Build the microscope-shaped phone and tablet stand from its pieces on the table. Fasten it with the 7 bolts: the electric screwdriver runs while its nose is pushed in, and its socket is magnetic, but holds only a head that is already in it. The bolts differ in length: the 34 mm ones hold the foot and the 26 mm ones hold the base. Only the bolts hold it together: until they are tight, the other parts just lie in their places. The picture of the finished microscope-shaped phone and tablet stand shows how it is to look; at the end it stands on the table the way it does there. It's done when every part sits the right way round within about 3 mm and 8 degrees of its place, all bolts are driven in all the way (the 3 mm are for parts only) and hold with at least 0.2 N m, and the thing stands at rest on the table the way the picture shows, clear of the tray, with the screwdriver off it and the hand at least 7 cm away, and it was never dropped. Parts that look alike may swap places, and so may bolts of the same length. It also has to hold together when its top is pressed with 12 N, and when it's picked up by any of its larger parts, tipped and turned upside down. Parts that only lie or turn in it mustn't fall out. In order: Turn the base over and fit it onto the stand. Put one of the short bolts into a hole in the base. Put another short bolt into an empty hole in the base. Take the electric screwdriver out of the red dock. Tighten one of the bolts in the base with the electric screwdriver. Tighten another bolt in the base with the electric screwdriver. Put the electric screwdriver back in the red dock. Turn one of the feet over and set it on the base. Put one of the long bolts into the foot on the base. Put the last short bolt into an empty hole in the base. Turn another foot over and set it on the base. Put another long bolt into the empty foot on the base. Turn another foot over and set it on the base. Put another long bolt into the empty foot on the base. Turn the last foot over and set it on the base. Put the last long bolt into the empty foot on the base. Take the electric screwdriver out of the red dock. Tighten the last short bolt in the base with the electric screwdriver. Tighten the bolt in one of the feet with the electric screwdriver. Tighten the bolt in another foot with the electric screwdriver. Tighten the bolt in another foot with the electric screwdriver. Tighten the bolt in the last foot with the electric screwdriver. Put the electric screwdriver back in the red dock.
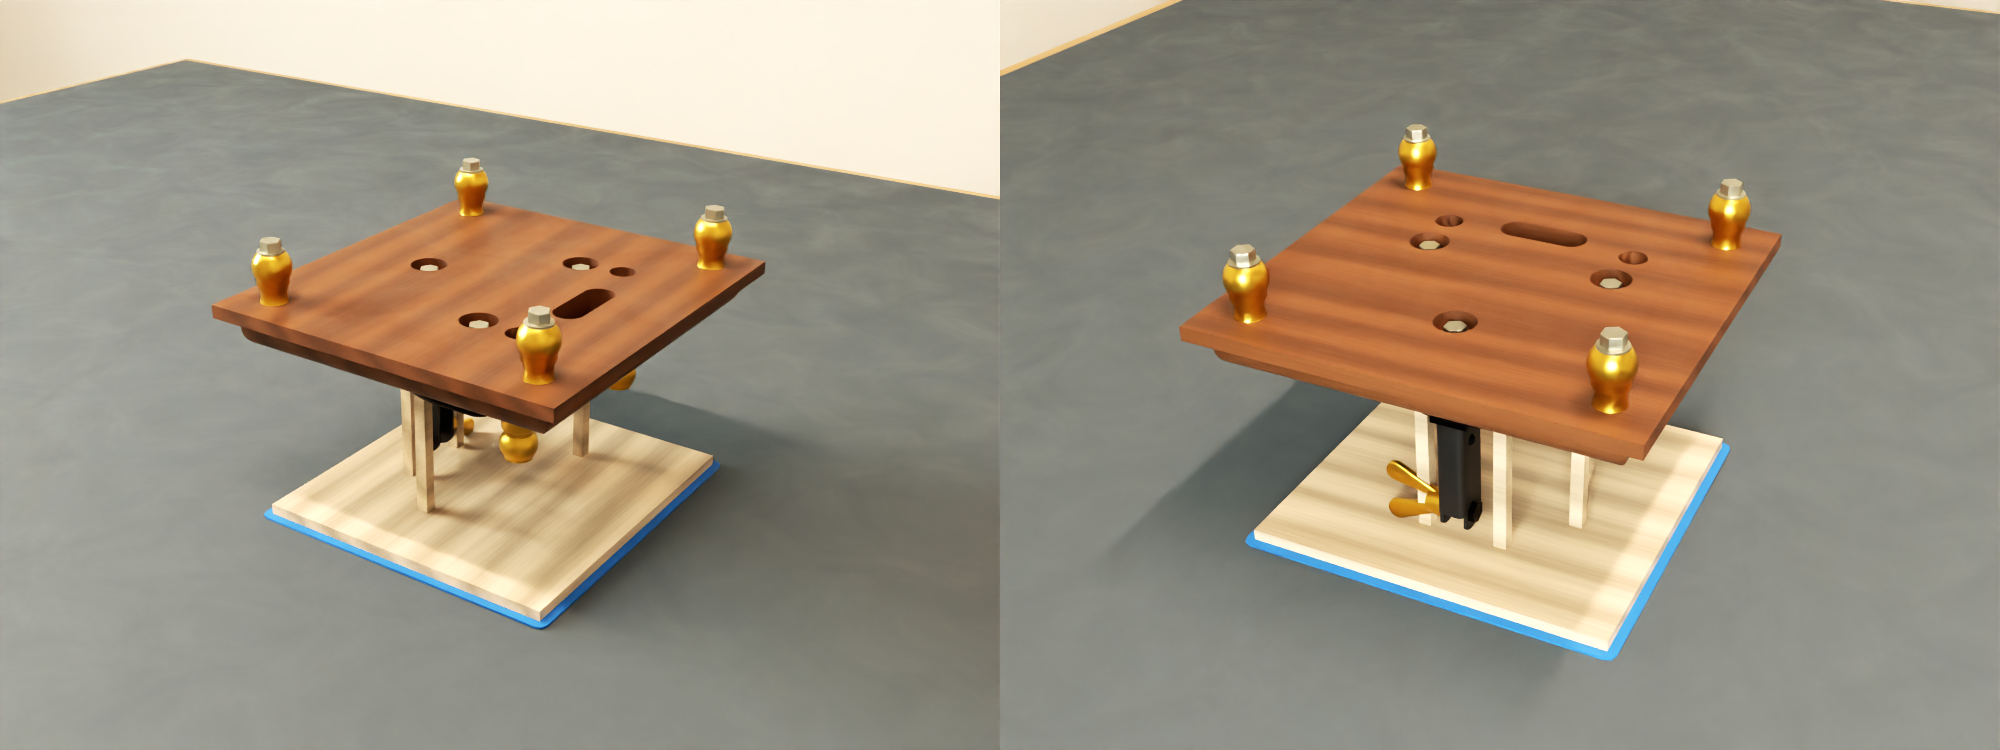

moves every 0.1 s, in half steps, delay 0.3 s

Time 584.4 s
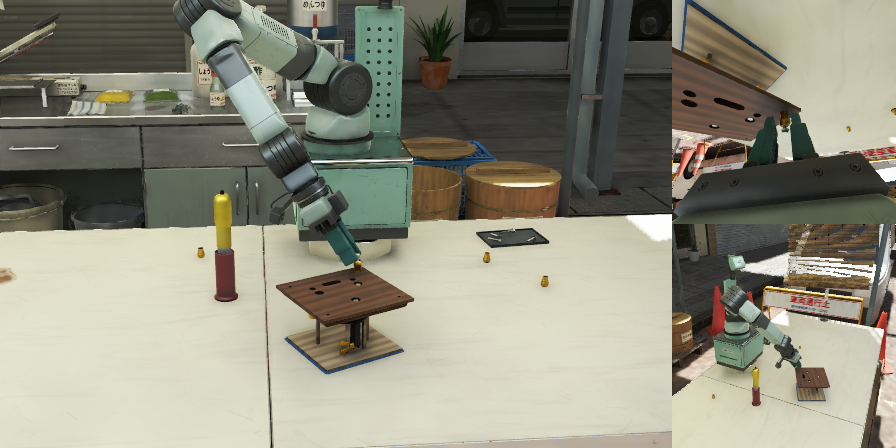C519 R513646612554583487516505599022e442538660

R522462519490512497500
R539458533488514493504
R557462550489504487500
R568472563496486482500
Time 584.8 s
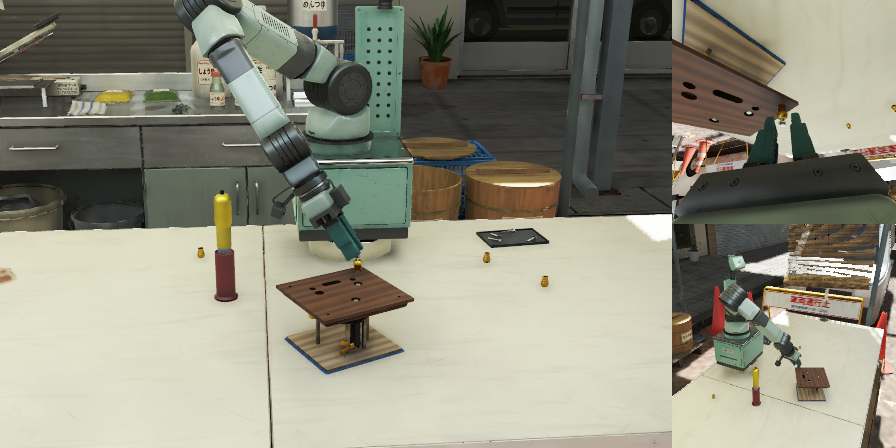C519 R514643613555582485518506598022e442536661

R572482572507464479500
R574490578519450483500
R568496579525446491500
R567504581529448502500
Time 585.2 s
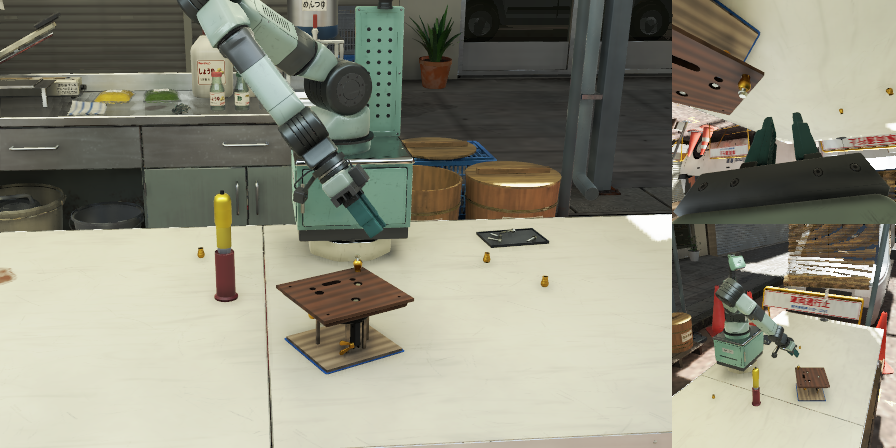C519 R527636625563576482516509598026e442532666

R564510582526454510500
R561514580524460515500
R562516578519462520500
R564522579516464525500
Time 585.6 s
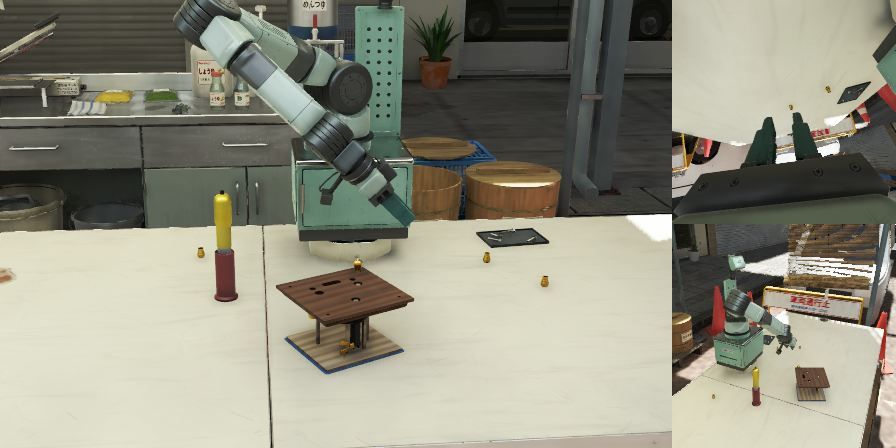C519 R541635642565573521479491597026e442541657

R560528577513466530500
R559532574511466534500
R560532572507466536500
R560528572502468538500
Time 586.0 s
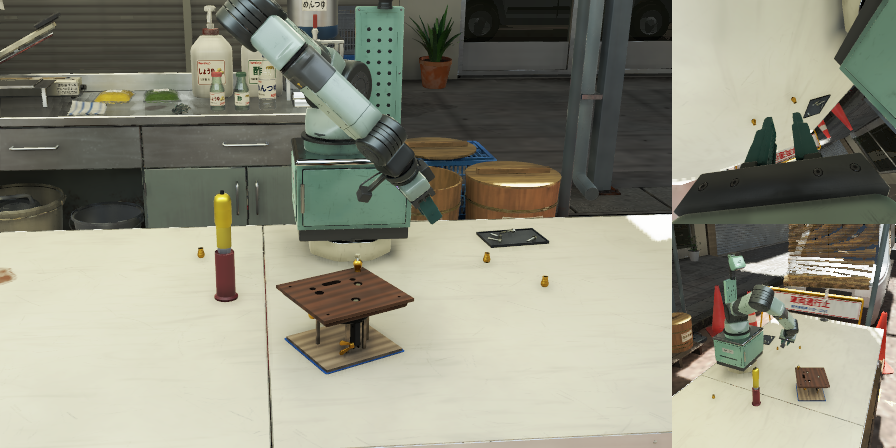C519 R554640658544577546457473586026e465539640

R557526571497470537500
R554528564494472540500
R556530563488472542500
R560532565483472543500
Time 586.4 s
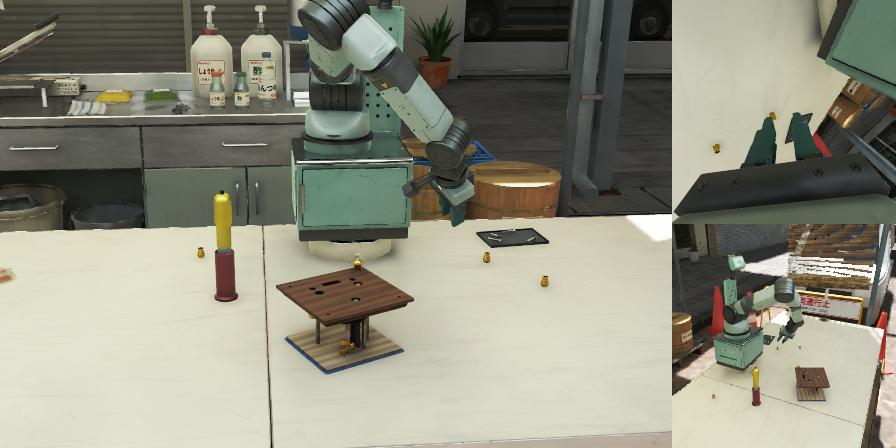C519 R567646674509583556447457573026e503537632

R561534568476472544500
R558532564471474539500
R563532564469476535500
R565532564466476532500
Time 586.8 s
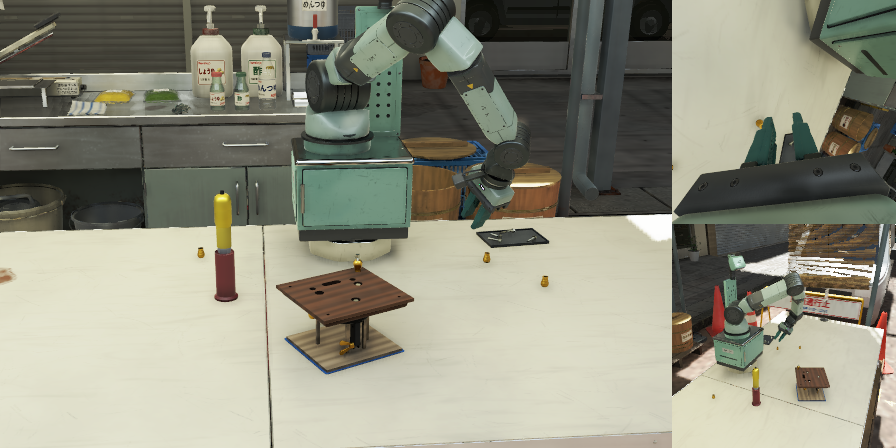C519 R579653688472585546449447567026e542539640

R565532564464478528500
R564530561462480523500
R564530558460482519500
R568530558455480516500
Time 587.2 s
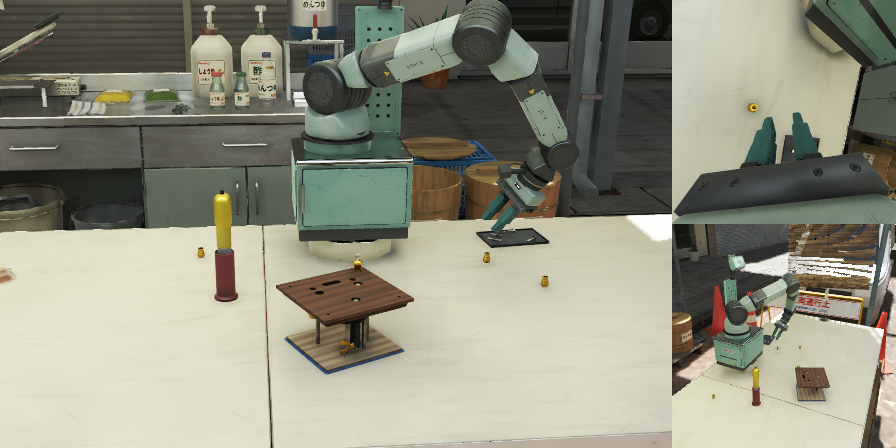C519 R592660701445582518450450571026e573548663

R569528557449480513500
R565522552447480509500
R560518549445478504500
R548514538452480501500
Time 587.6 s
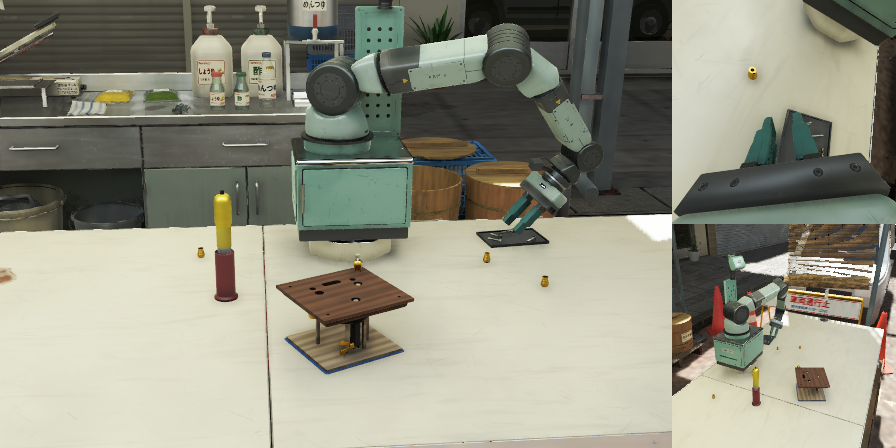C519 R606666713434574486446466577026e591563692

R534508526464486498500
R520504513478490499500
R512502507487494499500
R506502501494496499500
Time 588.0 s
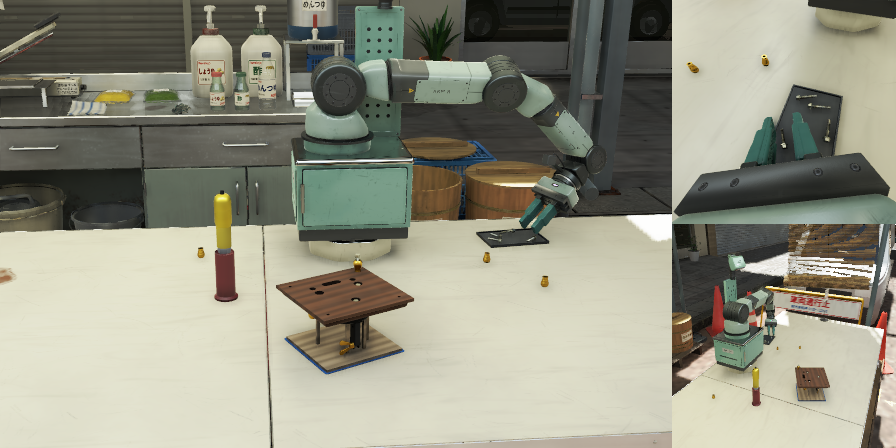C519 R618669723436560452436493576026e595583722

R503502499
R502502501500500500500
hold
R500500500
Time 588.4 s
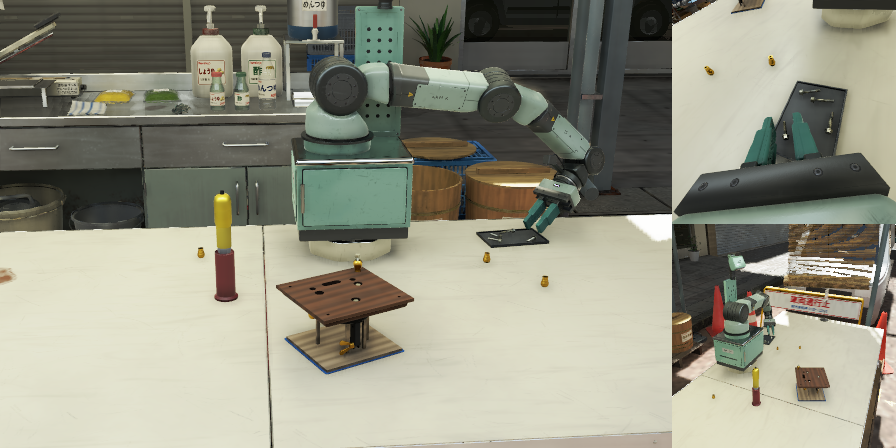C519 R620669724439556444433500574026e593591730

hold
hold
hold
hold
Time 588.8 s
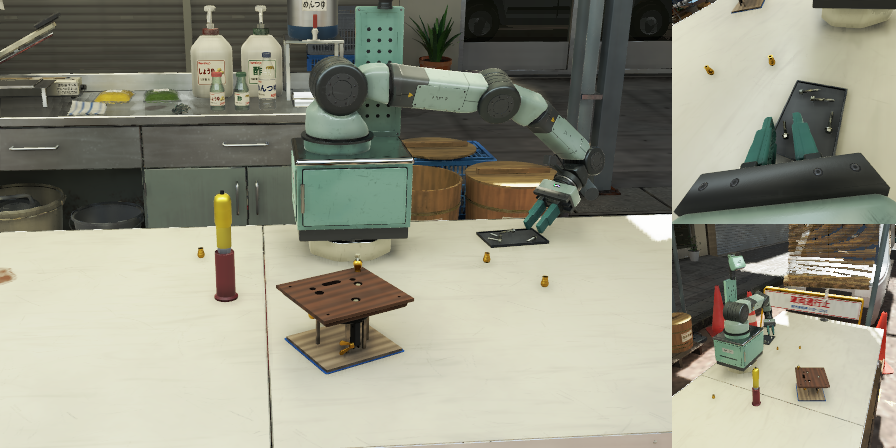C519 R620669724439556445433500574026e593592730

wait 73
R500502500500500500491
R500504500
R500508500
R502510501
R502512501
R500512500
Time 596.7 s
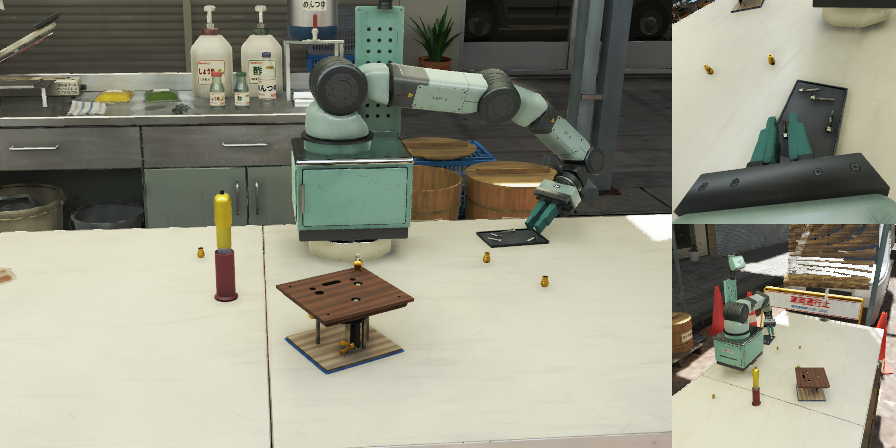C519 R620670724438556445433500574017e593592730

R498512499
R501510498
R501510498
R500508500
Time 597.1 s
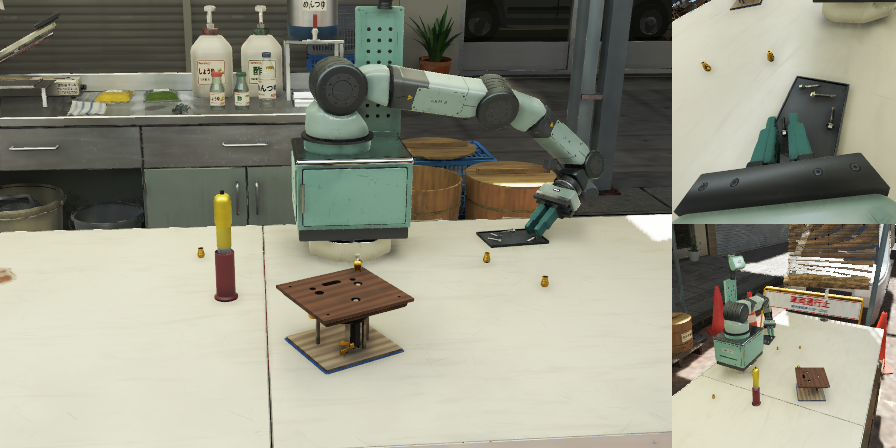C519 R620672724438556445433500574017e593595731

R500508500
R500506500
R500506500
R500500500
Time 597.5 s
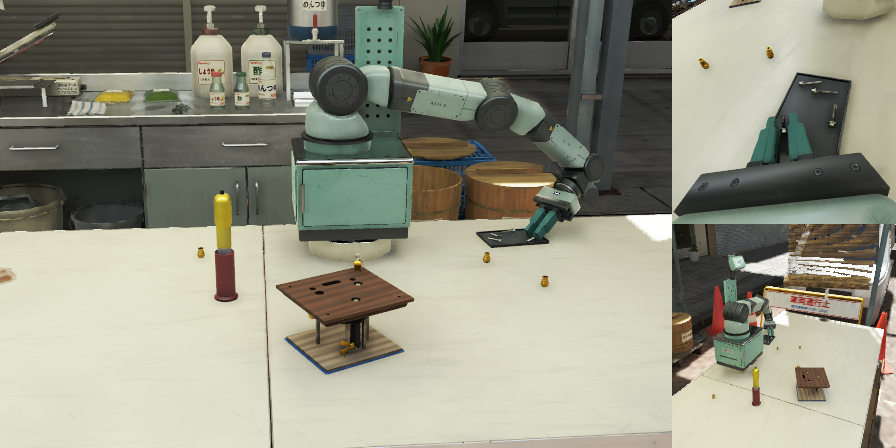C519 R620674724438556445433500574017e592598731

hold
hold
hold
hold
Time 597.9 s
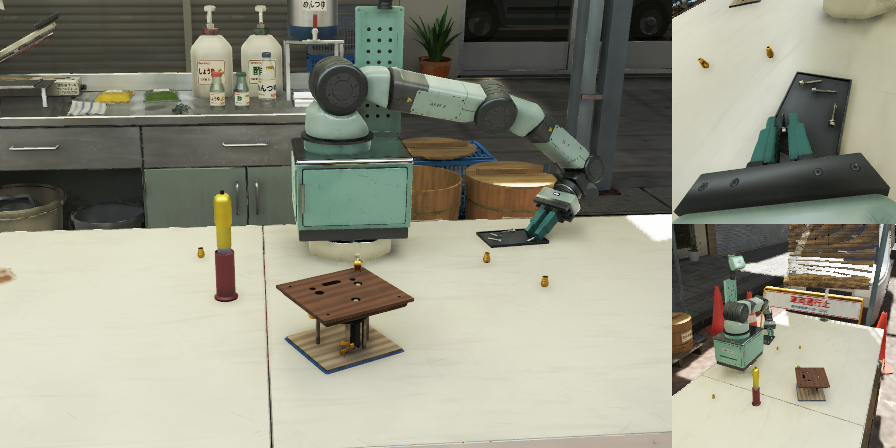C519 R620674724438556445433500574017e592599731

hold
hold
hold
R500500500500500500483
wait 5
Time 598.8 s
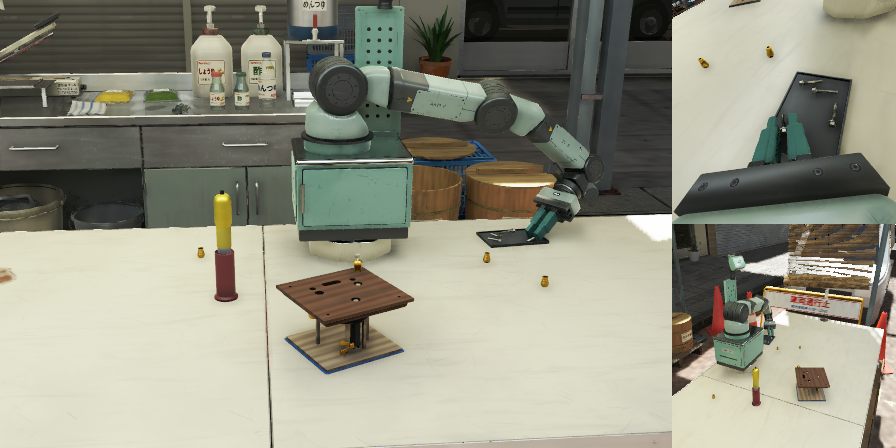C519 R620674724438556445433500574011e592598731

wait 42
R500494500500502500500
R498484499
R497476489496506495500
R492470473491516488500
R483470452487528479500
R476474436480540470500
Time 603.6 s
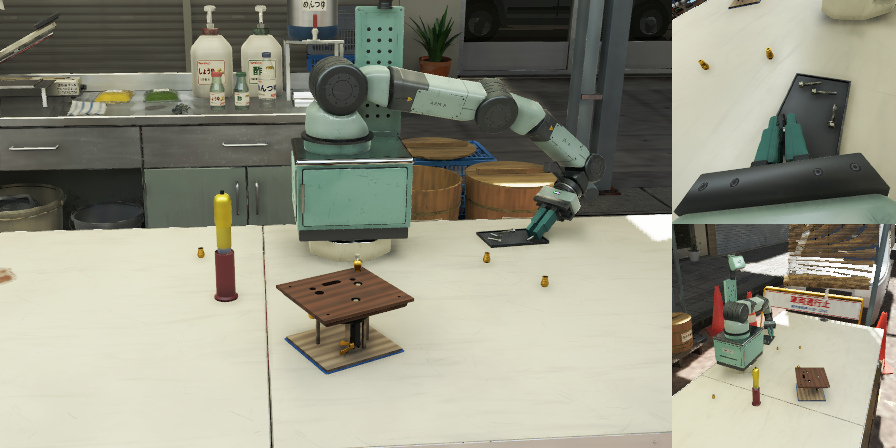C519 R620673724438556445434500575011e592596731

R468480425476546469500
R464480416475550468500
R463478415475548470500
R461476419474548472500
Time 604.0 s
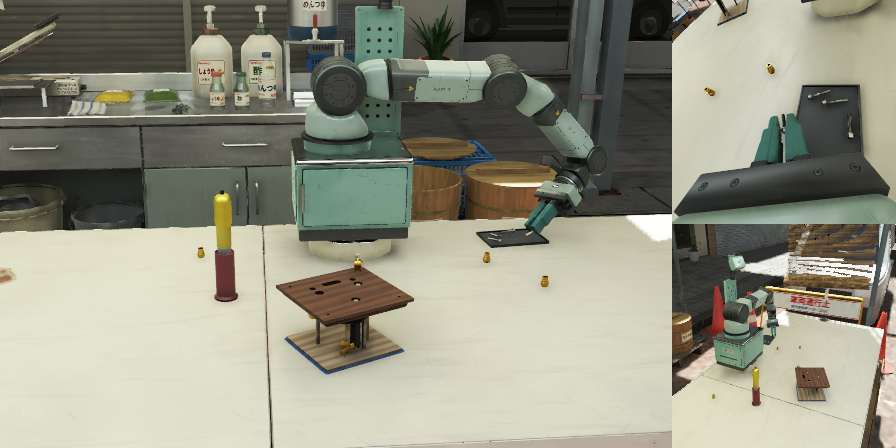C519 R617667715437560451450517585011e595580721

R454478417474550472500
R451478420475548475500
R450478422478546478500
R448478421478542481500
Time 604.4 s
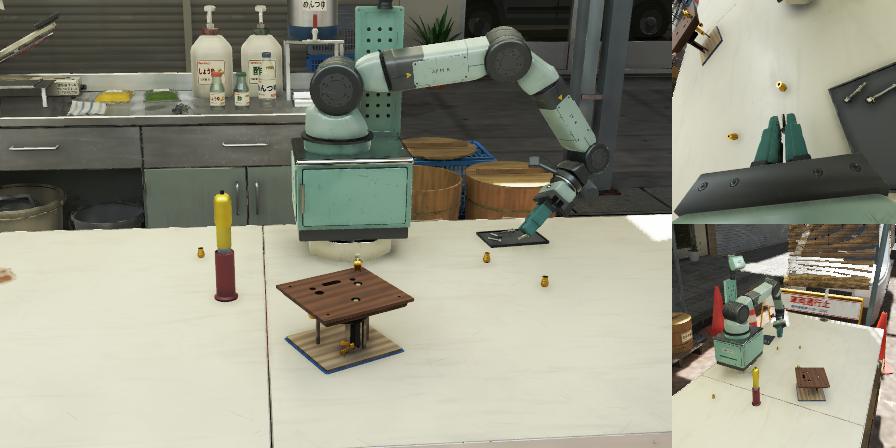C519 R609663697436566462488541591011e593563708

R445480422477540483500
R445480422479540484500
R445478422479540484500
R441476421478540486500
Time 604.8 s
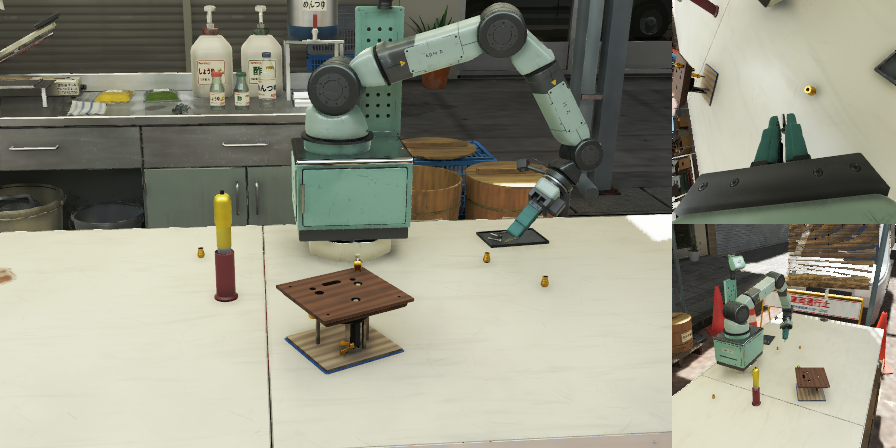C519 R598658680436572472527554580011e588550697

R438476422480538487500
R436478421478540486500
R439478425477542487500
R437478424477542487500
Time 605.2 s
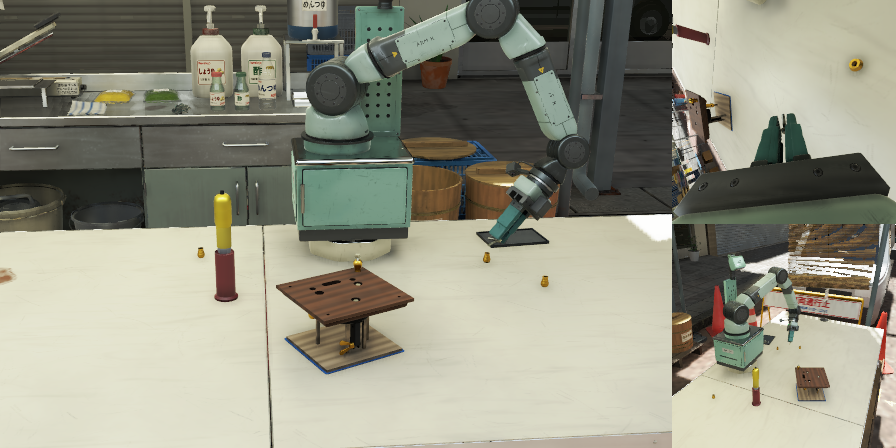C519 R586654663438576479554560558011e582540689

R434480425477542487500
R430482424477544487500
R432482425478542490500
R430484424478538490500
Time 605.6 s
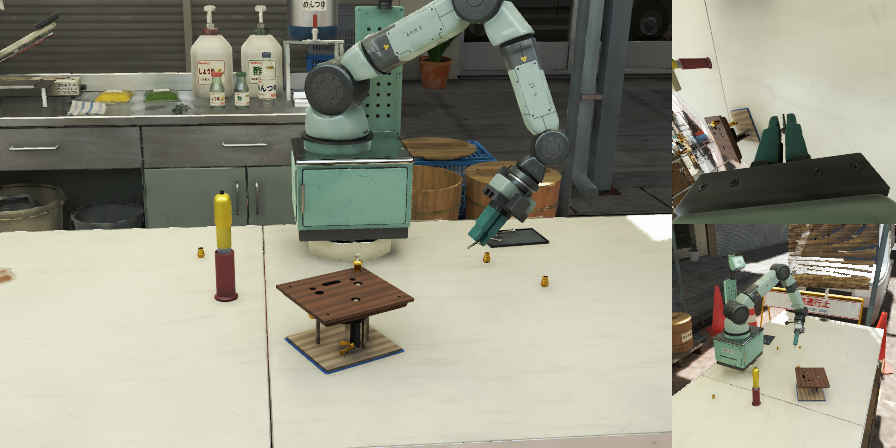C519 R573649646441579485574561529011e574533681

R427486425478538490500
R423488428478540490500
R422488429478542490500
R422488429475544491500
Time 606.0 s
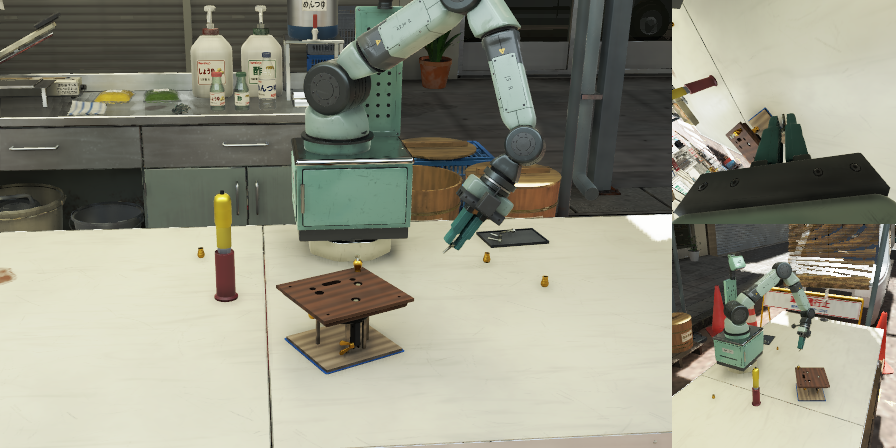C519 R558646630444582490583556495011e567529674

R424488430474548490500
R426490431471552491500
R425494438473552492500
R423498441473552492500
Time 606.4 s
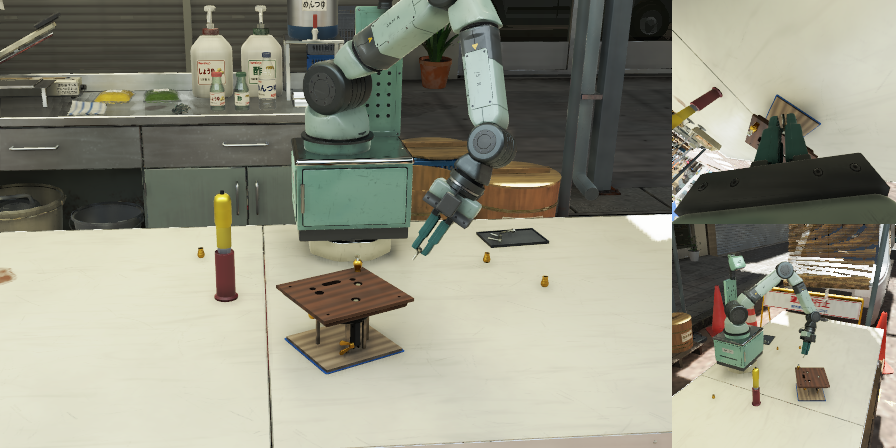C519 R541643615447585494579546460011e560527665

R419500444473552492500
R417504447472550493500
R414506452472548493500
R416508458473548494500
